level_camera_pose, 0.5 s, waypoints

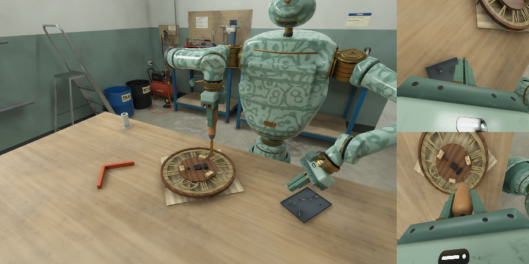R 48 336 688, 0 100 0, 40 0 92, 35. L 310 507 524, -59 80 11, 4 -10 99, 2. Base. Camera 578, -1 49 87, 100 1 0
R512584422500600500540500592035 L578627381441580511504490599002 B500500500

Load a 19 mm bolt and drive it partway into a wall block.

R533578403500600500525500597024 L562621384407533517516495599000
